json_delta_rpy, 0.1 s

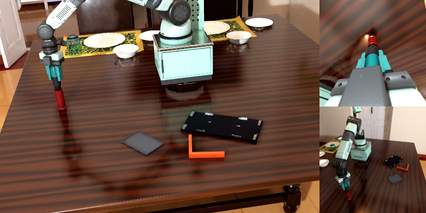R 97 -602 160, 0 0 -100, -44 -90 0, 35. Camera 1885 -324 947, -87 9 -49, 14 99 -6

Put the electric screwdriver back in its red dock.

{"arm": {"position": {"x": -0.4, "y": 0.1, "z": -1.3}, "grip": 0.27}}
